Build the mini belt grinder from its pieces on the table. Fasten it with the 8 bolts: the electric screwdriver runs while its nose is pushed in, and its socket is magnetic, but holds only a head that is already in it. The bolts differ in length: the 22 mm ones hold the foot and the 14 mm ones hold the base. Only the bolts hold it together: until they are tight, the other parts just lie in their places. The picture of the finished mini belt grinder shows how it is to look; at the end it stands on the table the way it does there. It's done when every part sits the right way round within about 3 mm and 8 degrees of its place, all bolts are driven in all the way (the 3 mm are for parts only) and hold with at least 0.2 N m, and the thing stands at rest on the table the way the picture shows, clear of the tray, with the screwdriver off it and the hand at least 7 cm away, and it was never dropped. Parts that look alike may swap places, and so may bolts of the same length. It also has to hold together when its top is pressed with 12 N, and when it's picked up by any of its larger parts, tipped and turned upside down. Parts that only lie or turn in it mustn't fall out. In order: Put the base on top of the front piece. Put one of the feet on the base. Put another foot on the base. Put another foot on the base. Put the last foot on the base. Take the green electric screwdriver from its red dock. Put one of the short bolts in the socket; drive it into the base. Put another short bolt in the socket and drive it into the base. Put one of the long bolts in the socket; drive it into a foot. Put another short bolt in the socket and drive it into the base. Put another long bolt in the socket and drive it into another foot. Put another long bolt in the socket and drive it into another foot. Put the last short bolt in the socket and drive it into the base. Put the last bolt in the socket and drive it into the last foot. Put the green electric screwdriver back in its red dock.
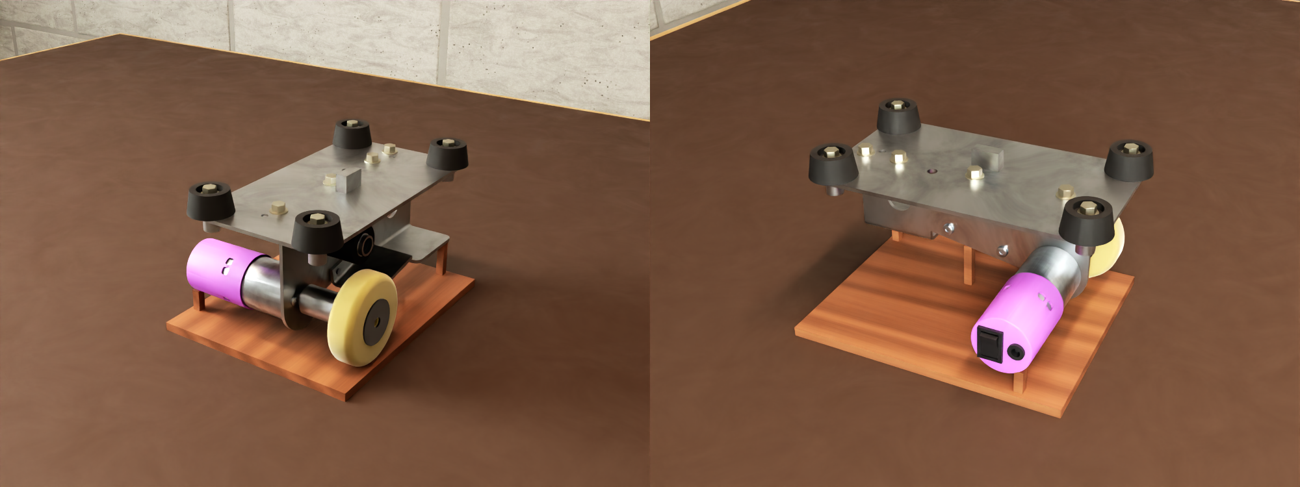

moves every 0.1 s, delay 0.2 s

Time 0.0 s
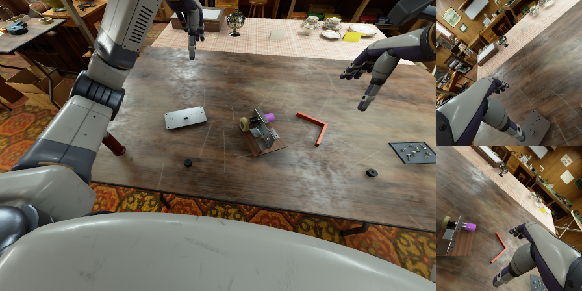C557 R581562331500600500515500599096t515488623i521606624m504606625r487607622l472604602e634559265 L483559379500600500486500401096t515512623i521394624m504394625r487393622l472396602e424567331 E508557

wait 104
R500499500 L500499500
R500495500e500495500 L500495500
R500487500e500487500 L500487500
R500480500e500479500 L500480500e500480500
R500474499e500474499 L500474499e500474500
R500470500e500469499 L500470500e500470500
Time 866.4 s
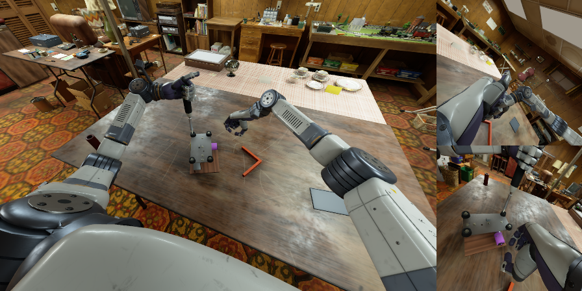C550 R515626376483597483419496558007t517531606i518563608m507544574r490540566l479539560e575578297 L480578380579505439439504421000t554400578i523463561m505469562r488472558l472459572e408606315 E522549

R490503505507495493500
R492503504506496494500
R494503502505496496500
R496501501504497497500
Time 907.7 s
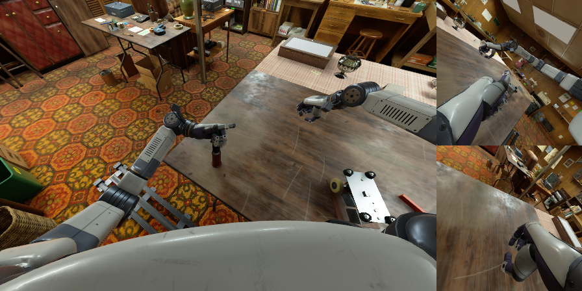C556 R595628374500600500456500590007t517531606i518563608m507544574r490540566l479539560e633562278 L506610323552507415414505448000t554400578i523463560m505469562r488472558l472459573e423623280 E494556

L500499501
hold
hold
hold
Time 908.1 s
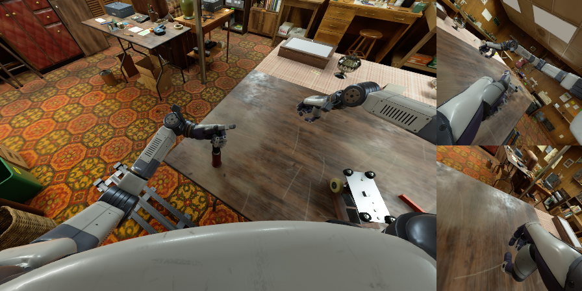C556 R595628374500600500456500590007t517531606i518563608m507544574r490540566l479539560e633562278 L506610322552508415414505448000t554400578i523463560m505469562r488472558l472459573e423623280 E494556

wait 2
L499500500500500500500i500499497m500497495r500498496
Lt502500500i499499507m500495505r500496506l500498502
Lt505501501i499488528m500483529r500485529l499488512
Lt506502501i500466540m500457546r499460545l497479516
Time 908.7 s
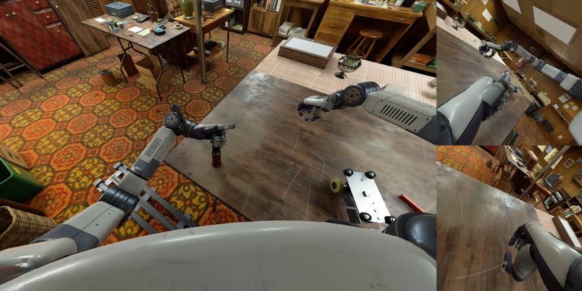C556 R595628374500600500456500590007t517531606i518563608m507544574r490540566l479539560e633562277 L506610322552507415415505448000t554400578i523463560m505470562r488472558l472459573e423623280 E494556

Lt507503502i501458536m499452540r499454539l497479514
Lt506503501r498463521l498485507
Li501484506m500484506r499484505l499492503
Li500495501m500493501r499493501l499495501
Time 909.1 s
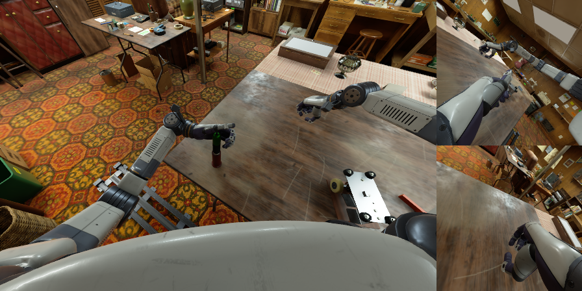C556 R595628374500600500456500590007t517531606i518563608m507544574r490540566l479539560e633562278 L506610322552507415414505448000t561403579i523429603m505428609r488433604l469439590e423623280 E494556

Lr500497500
Lm500497500r500498500
Ll500499500
hold
